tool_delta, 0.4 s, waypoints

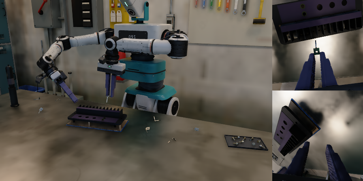R -327 417 1184, 64 74 -24, -20 45 87, 40. L -132 367 1133, -9 99 9, -95 -11 29, 12. Base. Camera 495, 0 29 96, 100 0 0

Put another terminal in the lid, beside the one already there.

R554518460474517446500 L524466521513508495488 B500500500
